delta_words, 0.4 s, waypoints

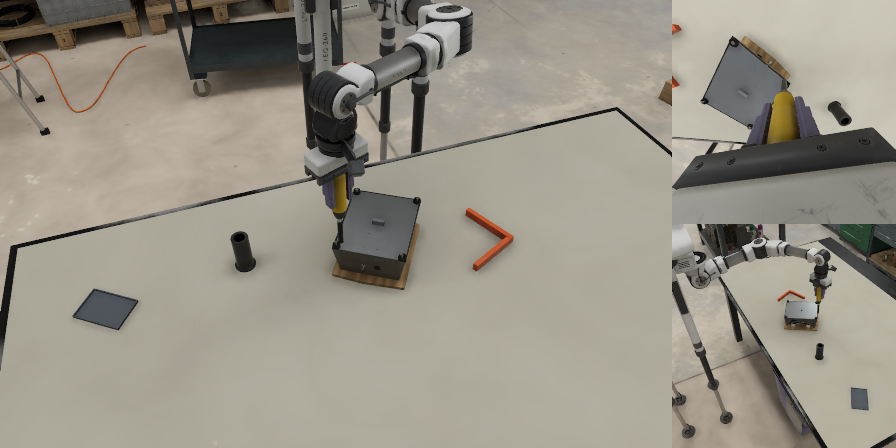R -21 708 762, 1 100 -1, -80 0 -60, 30. Base. Camera 954, -3 72 70, 100 4 0

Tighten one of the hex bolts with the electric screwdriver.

R left 2 up 1 away 3 close 10 B500500500
